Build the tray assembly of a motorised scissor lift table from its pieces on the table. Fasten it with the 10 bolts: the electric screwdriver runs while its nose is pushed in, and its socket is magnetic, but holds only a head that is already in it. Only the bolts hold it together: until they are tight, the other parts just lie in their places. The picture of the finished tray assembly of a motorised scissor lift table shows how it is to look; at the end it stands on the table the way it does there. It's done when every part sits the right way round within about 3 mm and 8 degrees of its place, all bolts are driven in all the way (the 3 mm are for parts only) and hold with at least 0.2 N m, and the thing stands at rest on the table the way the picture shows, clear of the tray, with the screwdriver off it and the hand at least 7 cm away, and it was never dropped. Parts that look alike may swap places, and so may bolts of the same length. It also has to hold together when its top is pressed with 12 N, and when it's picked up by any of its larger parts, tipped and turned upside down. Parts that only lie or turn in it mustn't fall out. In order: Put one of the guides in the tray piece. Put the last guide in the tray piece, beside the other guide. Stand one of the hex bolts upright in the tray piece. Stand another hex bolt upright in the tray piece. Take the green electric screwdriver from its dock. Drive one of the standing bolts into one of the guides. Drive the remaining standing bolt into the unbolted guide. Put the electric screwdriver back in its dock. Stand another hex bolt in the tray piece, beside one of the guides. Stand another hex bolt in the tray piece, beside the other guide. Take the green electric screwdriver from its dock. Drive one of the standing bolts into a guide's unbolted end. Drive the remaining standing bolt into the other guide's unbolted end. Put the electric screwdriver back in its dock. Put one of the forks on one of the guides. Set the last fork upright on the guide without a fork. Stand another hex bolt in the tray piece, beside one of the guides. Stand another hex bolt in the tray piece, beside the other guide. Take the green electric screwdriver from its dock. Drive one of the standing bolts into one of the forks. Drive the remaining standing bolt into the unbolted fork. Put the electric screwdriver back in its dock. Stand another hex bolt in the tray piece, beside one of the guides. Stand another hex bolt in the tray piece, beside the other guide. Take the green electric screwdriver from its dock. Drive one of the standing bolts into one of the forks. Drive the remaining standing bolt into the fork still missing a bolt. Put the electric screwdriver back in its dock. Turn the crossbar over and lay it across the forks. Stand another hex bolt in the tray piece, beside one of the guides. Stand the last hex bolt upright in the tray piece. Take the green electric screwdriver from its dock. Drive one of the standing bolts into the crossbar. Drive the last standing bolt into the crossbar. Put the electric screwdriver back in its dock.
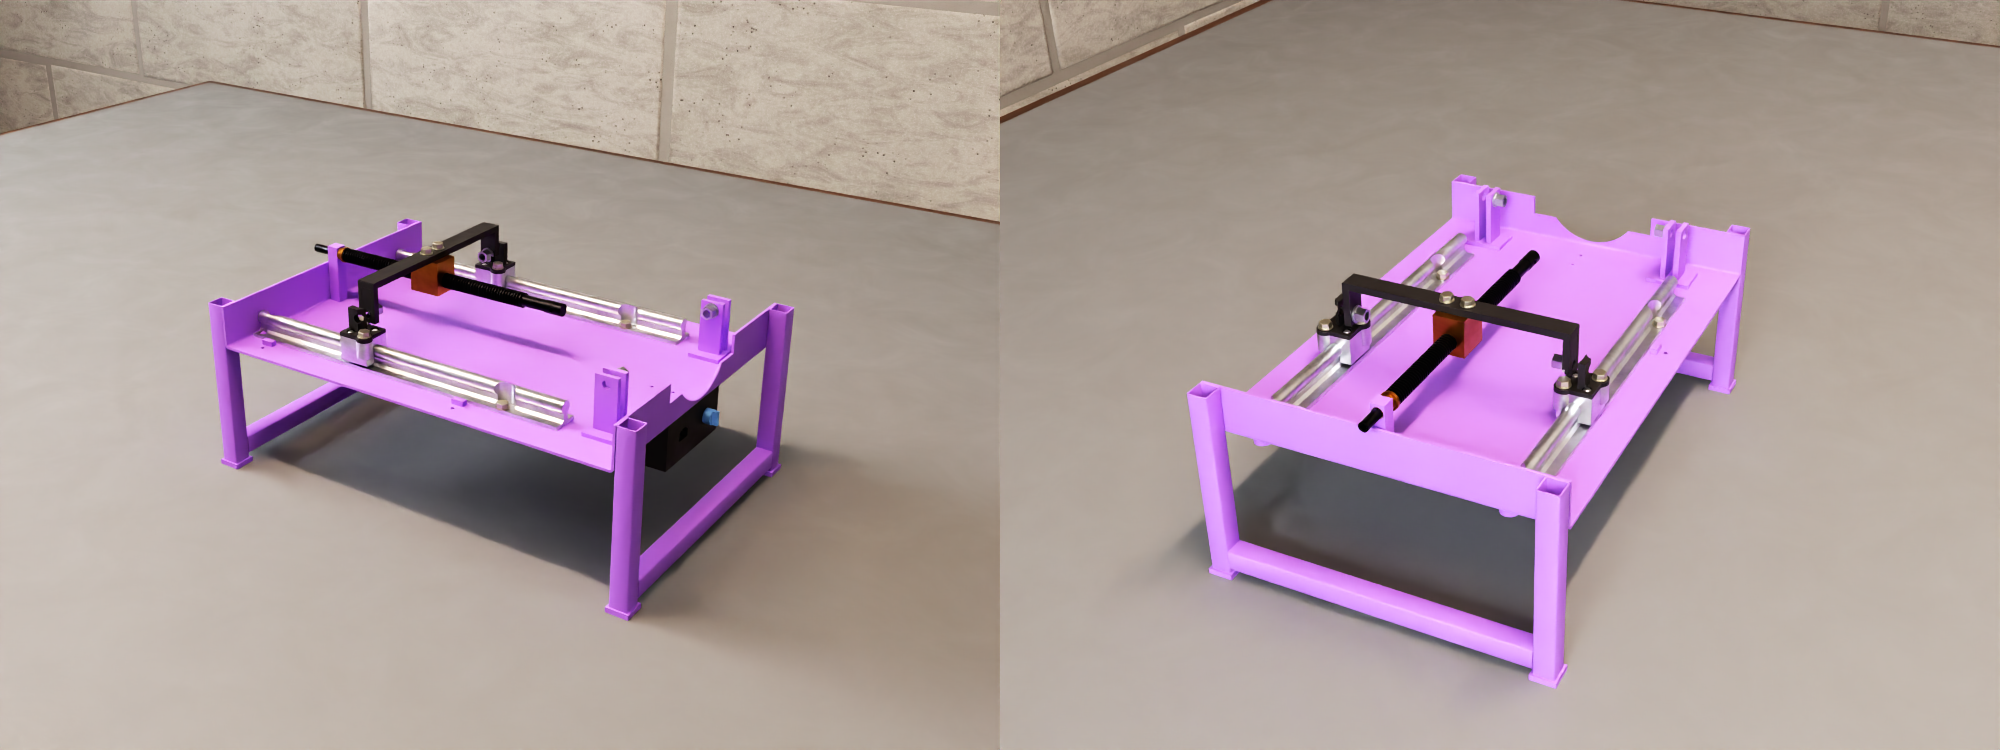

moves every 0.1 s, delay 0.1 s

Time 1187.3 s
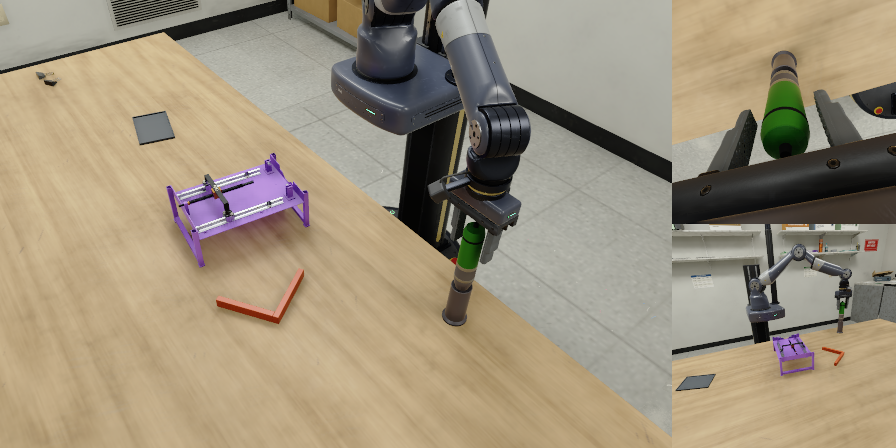C543 R560662413500600500442500581058e547568490

R500465502
R500470502
R500479501
R500488501
R500495501
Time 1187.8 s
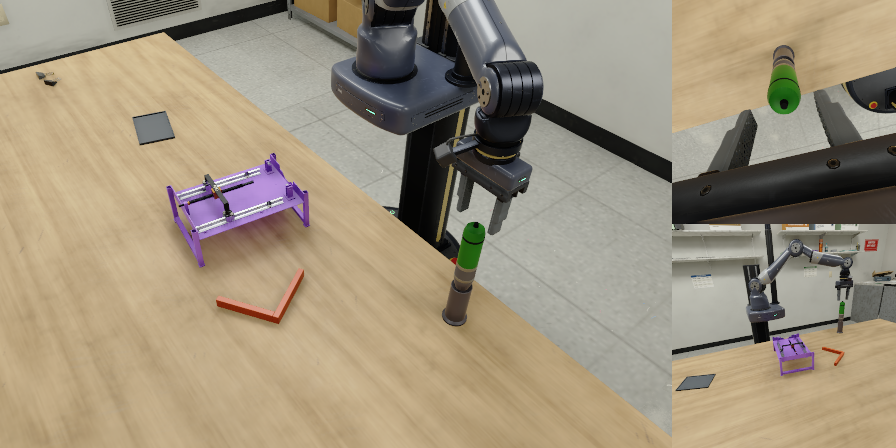C543 R560649413500600500442500581058e547563493

hold
hold
hold
hold
hold
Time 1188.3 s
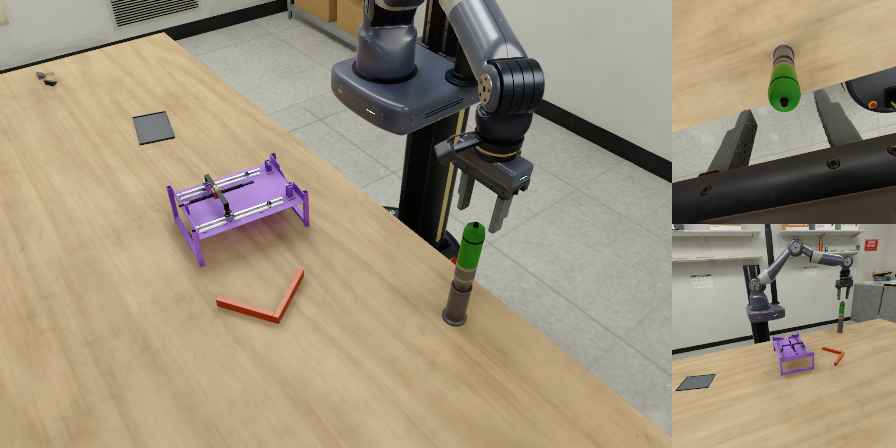C543 R560648413500600500442500581058e547563493

hold
hold
hold
hold
hold
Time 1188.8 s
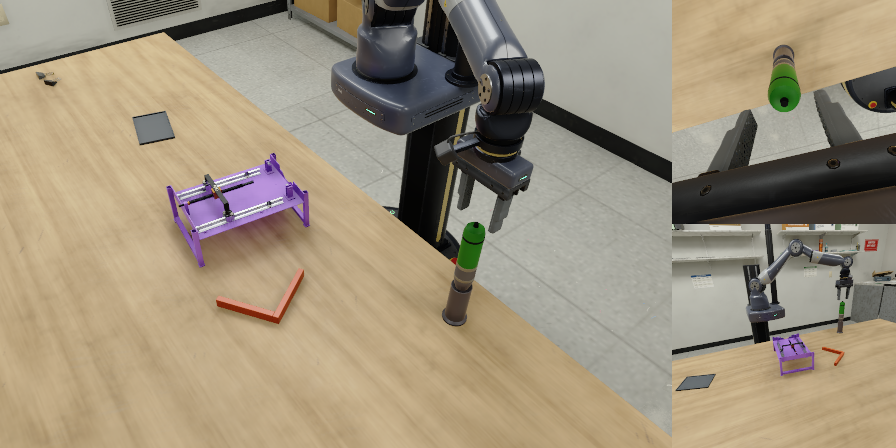C543 R560648413500600500442500581058e547563493

done
